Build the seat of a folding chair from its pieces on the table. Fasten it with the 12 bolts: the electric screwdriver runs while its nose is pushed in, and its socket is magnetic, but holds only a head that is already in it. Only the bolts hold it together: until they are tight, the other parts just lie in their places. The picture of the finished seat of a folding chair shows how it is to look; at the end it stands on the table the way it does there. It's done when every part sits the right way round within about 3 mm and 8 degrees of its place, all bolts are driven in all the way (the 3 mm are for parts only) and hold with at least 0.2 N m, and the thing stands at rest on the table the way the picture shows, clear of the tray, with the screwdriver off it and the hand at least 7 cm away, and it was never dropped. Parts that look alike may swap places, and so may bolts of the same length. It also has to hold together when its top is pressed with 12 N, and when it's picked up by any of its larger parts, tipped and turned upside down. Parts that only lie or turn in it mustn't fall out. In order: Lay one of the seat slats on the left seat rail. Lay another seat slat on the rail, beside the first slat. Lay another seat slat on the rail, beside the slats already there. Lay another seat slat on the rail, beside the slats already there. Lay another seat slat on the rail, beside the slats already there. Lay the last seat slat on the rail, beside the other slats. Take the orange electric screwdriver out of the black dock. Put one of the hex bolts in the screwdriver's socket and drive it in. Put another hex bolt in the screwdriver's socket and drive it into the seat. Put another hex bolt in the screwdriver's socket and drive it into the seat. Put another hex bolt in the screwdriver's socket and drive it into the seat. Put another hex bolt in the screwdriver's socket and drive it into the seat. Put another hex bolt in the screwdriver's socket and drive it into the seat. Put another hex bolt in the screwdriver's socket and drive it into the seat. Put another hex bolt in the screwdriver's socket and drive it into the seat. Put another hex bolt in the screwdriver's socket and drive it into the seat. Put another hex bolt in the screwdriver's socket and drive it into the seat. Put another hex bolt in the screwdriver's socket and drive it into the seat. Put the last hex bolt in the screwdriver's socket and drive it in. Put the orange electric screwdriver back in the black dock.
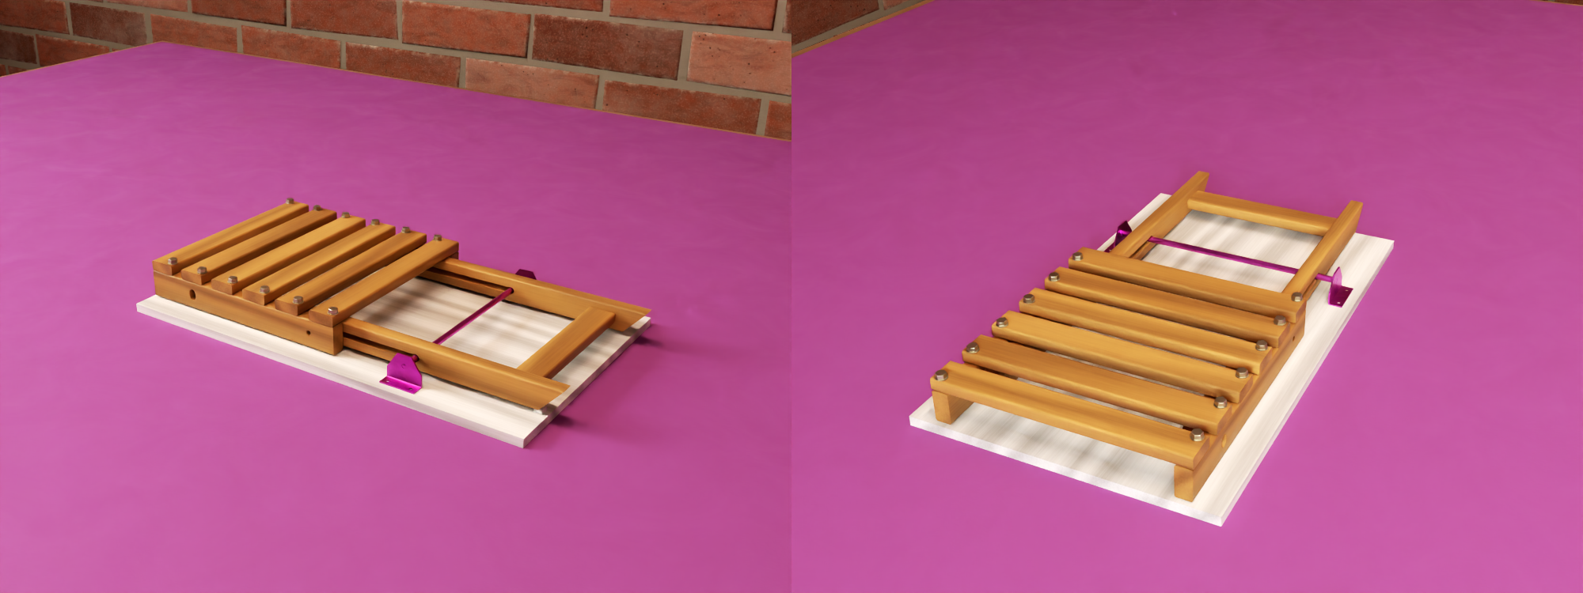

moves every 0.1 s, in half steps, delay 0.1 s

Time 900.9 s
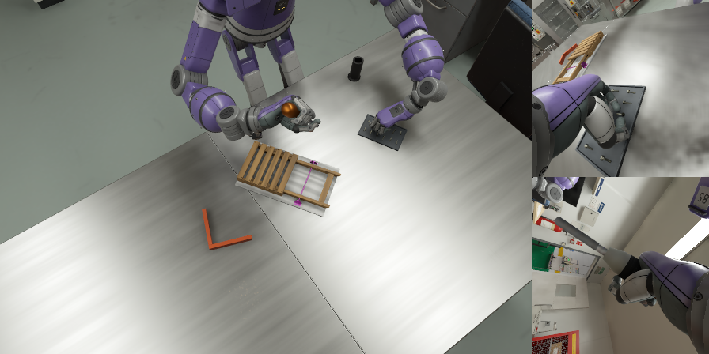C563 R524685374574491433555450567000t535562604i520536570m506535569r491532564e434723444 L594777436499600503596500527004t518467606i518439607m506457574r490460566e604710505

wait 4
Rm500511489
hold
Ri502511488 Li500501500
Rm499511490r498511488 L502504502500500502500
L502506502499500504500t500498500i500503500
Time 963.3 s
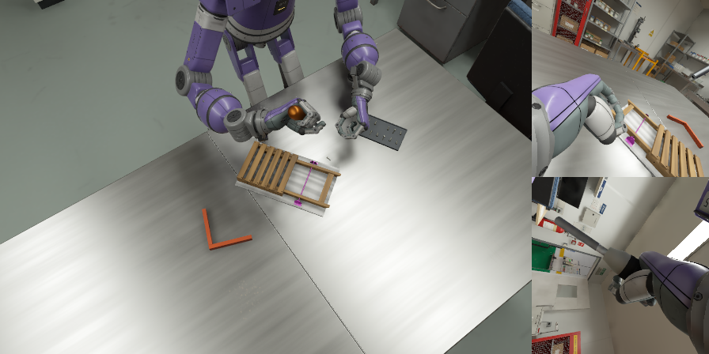C563 R528690376574492433555451567000t535562604i520536570m505535569r491532564e435724446 L553751414428551453446503584000t518458606i520448607m506455564r490457557e568737532

R486472489 L577504553532496449500t499503500i499497501m500501509
R491482494 L585510559535496444500t500507501i499493501m500500505r500501505
R494492497r500511488 L584516561536496442500t500505500i499496500m500500502
L578526560535496444500
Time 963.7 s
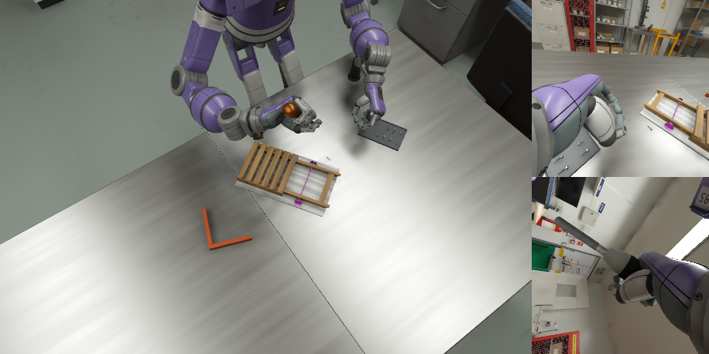C563 R525685374574492433555451567000t535562604i520536570m505535569r491532564e434722444 L570753426454582465445504583000t518463607i519442608m506457574r490460566e576735536

L578530560535496444500
L567536553530496451500
Rr499511488 L554542547526498458500
L536548535520498469500
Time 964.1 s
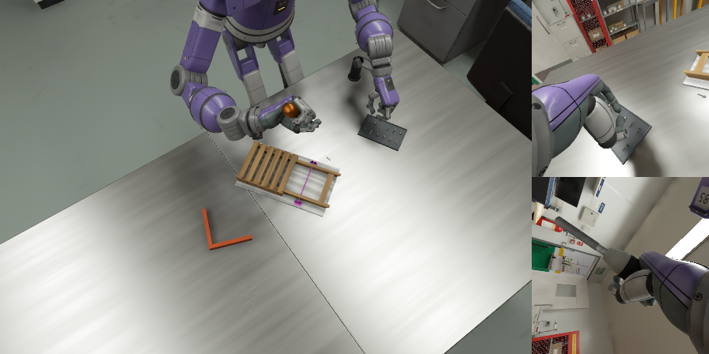C563 R525685374574492433555451567000t535562604i520536570m505535569r491532564e434722444 L588762439492599486444507583002t518466606i518440608m506457574r490460566e581732540

L522550523512498480500
L510546510506500491500
Rm500511490 L504536501
L500522498
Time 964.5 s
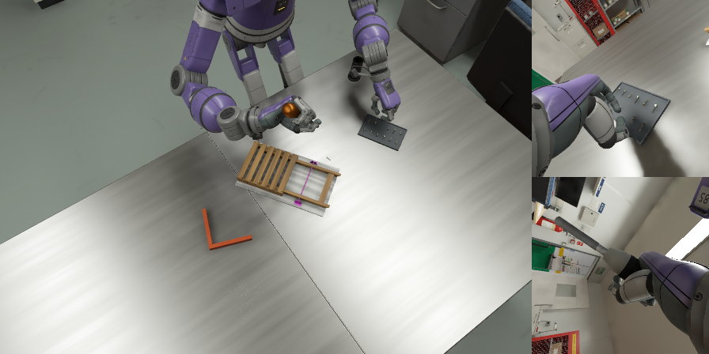C563 R525685374574492433555451567000t535562604i520536570m505535569r491532564e434722444 L591771442501600492444507583003t518466606i518440608m506457574r490460566e580733541

Rr498511488 L500512500
R500498500 L500506500
hold
L500500500
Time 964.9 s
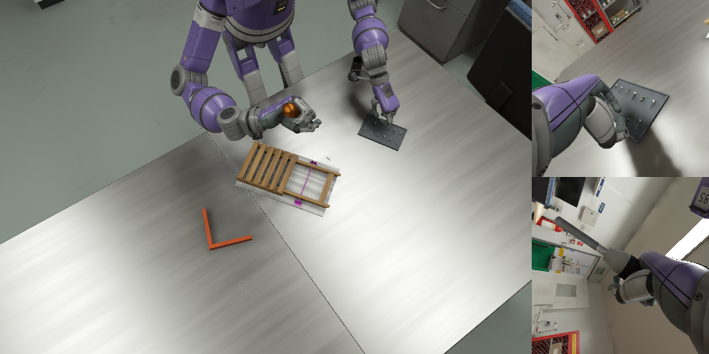C563 R525685374574492433555451567000t535562604i520536570m505535569r491532564e434722444 L591773442500600492444507583003t518466606i518440608m506457574r490460566e579733541

hold
Rm500511489
hold
Ri502510488
hold
Rr499511488
hold
hold
hold
hold
hold
Ri501511488
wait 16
Rm500510489
hold
hold
hold
hold
hold
hold
hold
hold
hold
Rr500511488
hold
hold
Rm500511489
Rr499511488
hold
hold
hold
hold
Rr498511488
Ri501511488
hold
hold
hold
hold
hold
hold
hold
hold
hold
hold
Rr499511488
hold
hold
hold
hold
L498504498502500500500
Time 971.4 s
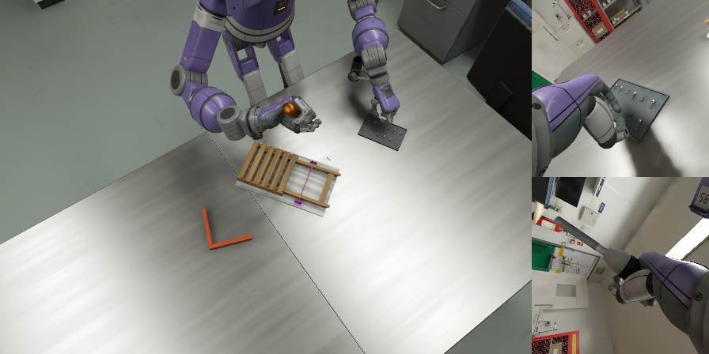C563 R525685374574492433555451567000t535562604i520536570m506535569r491532564e434722444 L591772442500600492444507583003t518466606i518440608m506457574r490460566e579733541

Rm499511490 L497506495506500503500
L495508495506500503500
L495508495505500505500
L495510495505500505500
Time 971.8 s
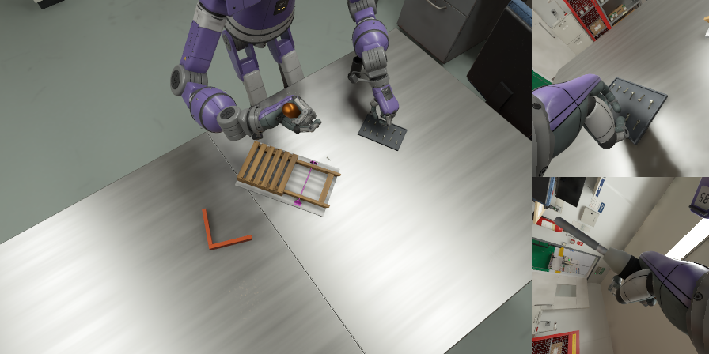C563 R525685374574492433555451567000t535562604i520536570m505535569r491532564e434722444 L590774441498600496444503583003t518466606i518440608m506457574r490460566e579733539

L497510495506500503500
Rm500511489 L498510498
L500510500
L500512500
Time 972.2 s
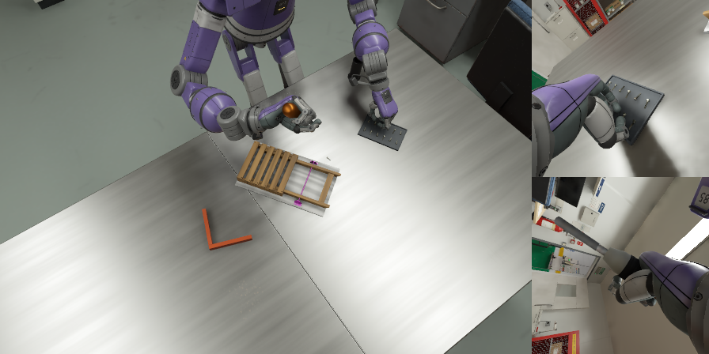C563 R525685374574492433555451567000t535562604i520536570m505535569r491532564e434722444 L590776440497600498444500583003t518466606i518440608m506457574r490460566e579733537

L500512502
L500510502
L500500502
hold
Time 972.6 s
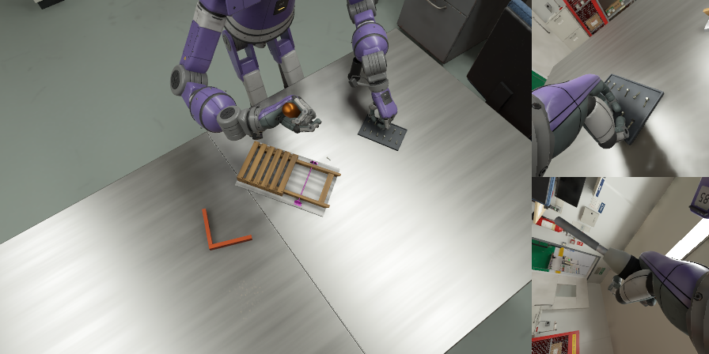C563 R525685374574492433555451567000t535562604i520536570m505535569r491532564e434722444 L590777440497600498444500583002t518466606i518440607m506457574r490460566e579733538

L500500500
L500500500
Rm501511489
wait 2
L500502502498502500500
Rr500511488 L499506504t500499500i500500501
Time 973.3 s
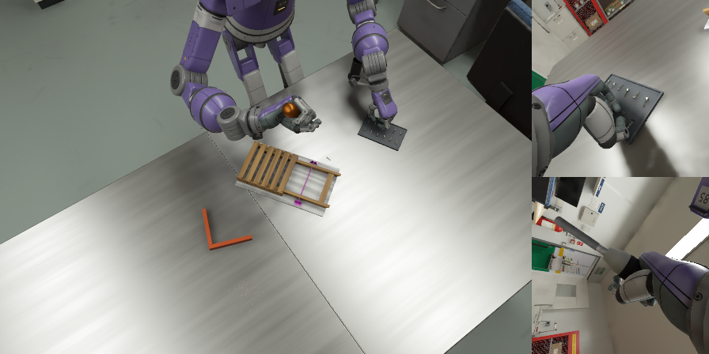C563 R525685374574492433555451567000t535562604i520536570m506535569r491532564e434722444 L590777440497600497445501583003t518466606i518440608m506457574r490460566e579733538

L499506504498500500500t500498500i500501500
Ri502511488m500511489 Lt500496499i500504499m500500498r500500498
Lt500494497i501506497m500500497r500500497
Lm500500497r500500497
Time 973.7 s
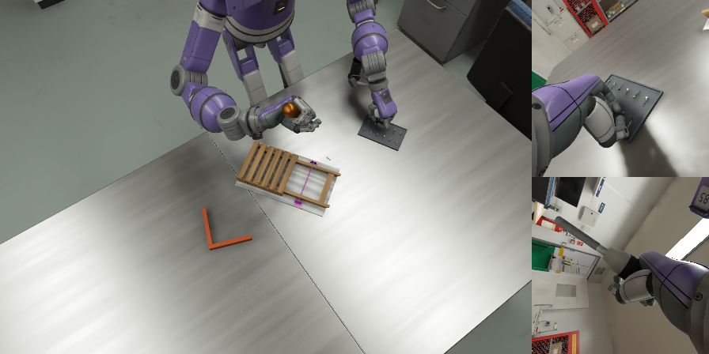C563 R525685374574492433555451567000t535562604i520536570m506535569r491532564e434722444 L590777441497600496445501583000t518463605i519444606m506457572r490460564e579733539

Rm499511489r499511488 Lt500496498m500500497r500500497
L500504500i500502500m500500497r500500497
Lm500500497r500500497
Rr498511488 L500504500t500497499i500503500m500500497r500500497
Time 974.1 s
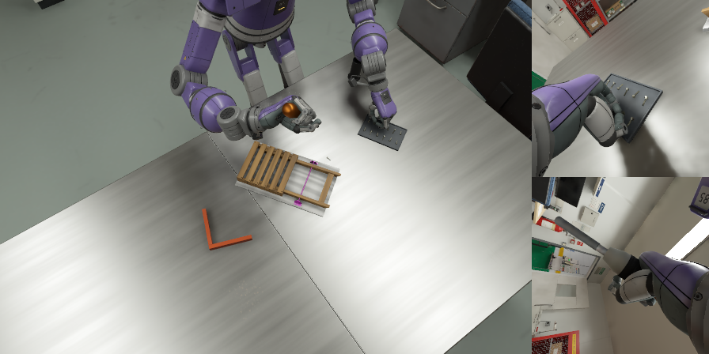C563 R525685374574492433555451567000t535562604i520536570m505535569r491532564e434722444 L590777441497600497445501583000t518460604i519446605m506457568r490460560e578734538

L500506502t500497500m500500497r500499497
L500506502m500500497r500499497
Lm500500497
Lm500499498r500499499
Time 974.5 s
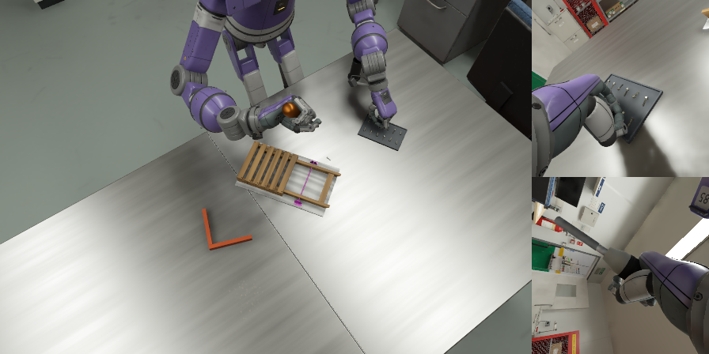C563 R525685374574492433555451567000t535562604i520536570m505535569r491532564e434722444 L590777441497600496445502583000t518460604i519446606m506457565r490459557e578734539

Lt500496499r500499499
Li500503499m500499499r500499499
Ri501511488 Lm500499499r500499499
L500506502
hold
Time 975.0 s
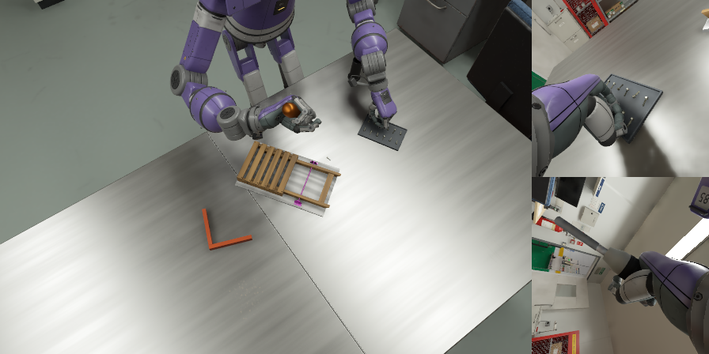C563 R525685374574492433555451567000t535562604i520536570m505535569r491532564e434722444 L590777441497600496445502583000t518460605i519446606m506455563r490457556e578734539

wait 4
Rm500511489
hold
hold
L500500502
L502490502
Rr499511488 L502480500i501504498
L500472500t501496498i501505498
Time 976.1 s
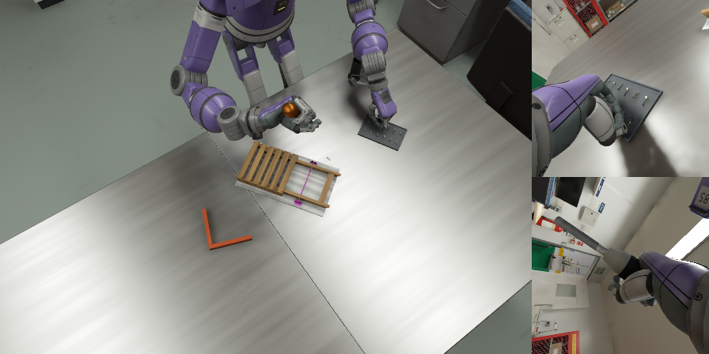C563 R525685374574492433555451567000t535562604i520536570m505535569r491532564e434722444 L590775441497600496445501583000t518459605i519446607m506455563r490457556e579733539

L500478502
L500488502
hold
L500498500
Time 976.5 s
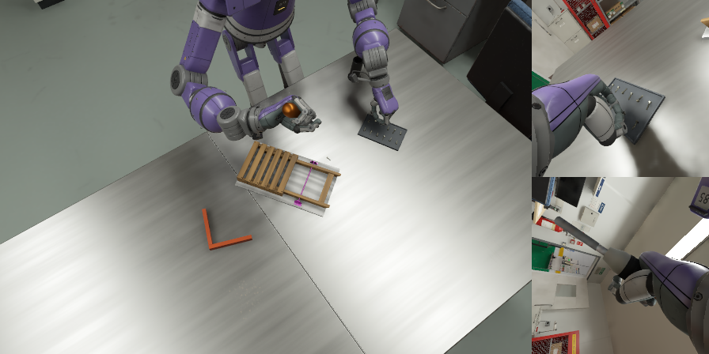C563 R525685374574492433555451567000t535562604i520536570m505535569r491532564e434722444 L590772441497600497445501583000t518459605i519446607m506455563r490457556e579733539

Rm501511489
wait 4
Rm500511489
hold
hold
hold
Rm499510489
hold
hold
hold
Li501505497
hold
Rr500511487
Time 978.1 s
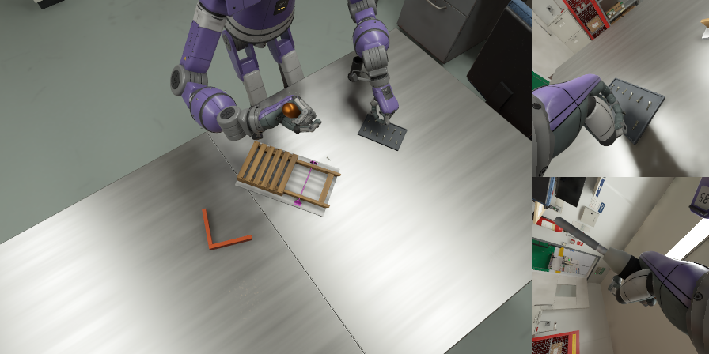C563 R525685374574492433555451567000t535562604i520536570m505535569r491532564e434722444 L590772441497600497445501583000t518459605i519446607m506455563r490457556e579733538

hold
Rm500511489
hold
hold
Rr499512488
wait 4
Rr498511488
hold
hold
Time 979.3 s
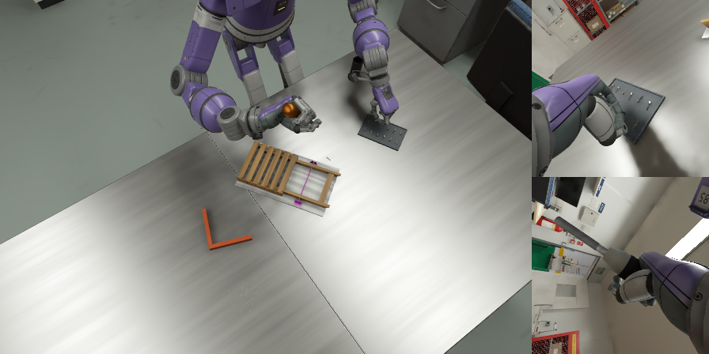C563 R525685374574492433555451567000t535562604i520536570m505535569r491532564e434722444 L590772441497600497445501583000t518459605i519446607m506455563r490457556e579733538

hold
hold
hold
Rm500511490
hold
Rr499512488
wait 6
Lt501496498
hold
hold
hold
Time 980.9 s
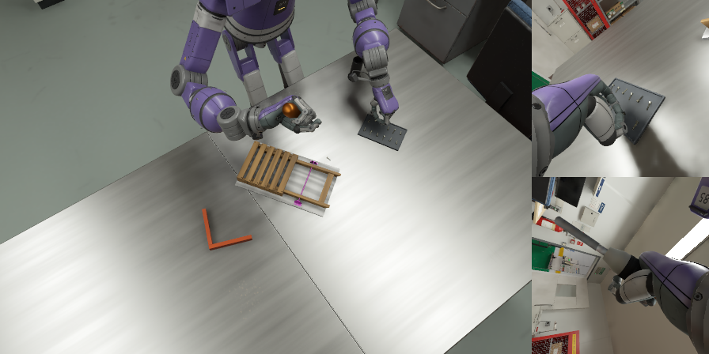C563 R525685374574492433555451567000t535562604i520536570m506535569r491532564e434722444 L590772441497600497445501583000t518459605i519447607m506455563r490457556e579733538

hold
hold
hold
hold
Rm500511489
hold
hold
hold
Ri502511489
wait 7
Rr499512488
hold
hold
Ri501510488 L500494500
L500484500
R500500500 L498468498498500502500
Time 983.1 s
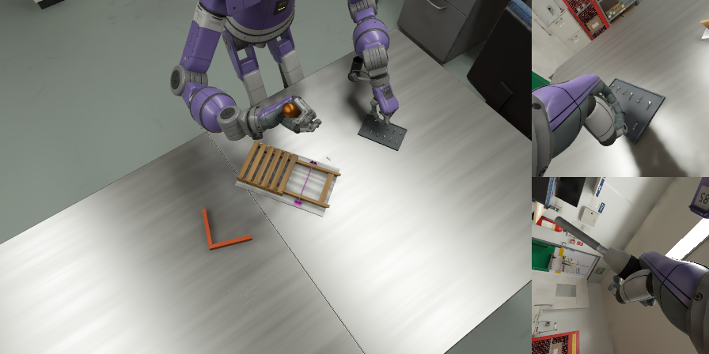C563 R525685374574492433555451567000t535562604i520536570m506535569r491532564e434722444 L590770441497600496445501583000t518459605i519447607m506455563r490457556e580733538

R502502502 L493456497497500504500
R507510505 L482448488491500513500
R511518508 L466444475486500522500
R516528511m500510489 L448448462478502532500
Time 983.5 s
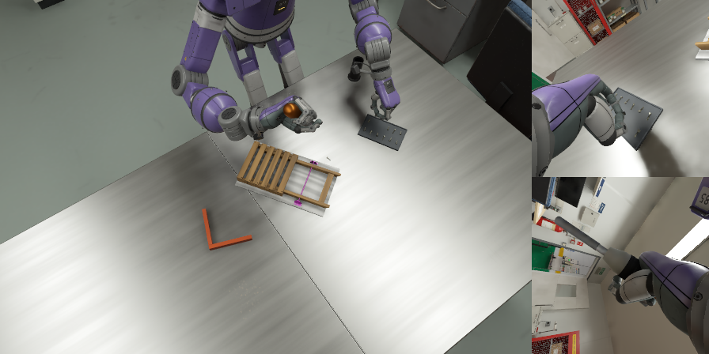C563 R527688375574492433555451567000t535562604i520536570m506535569r491532564e434723445 L584759437486598489445502583000t518459605i519447607m506455563r490457556e580733536

R521536516 L430452448469502543500
R525542519502502502500 L426466441464500550500
R527544519r498511488 L424476437461500556500
R527544519 L425486435461502556500
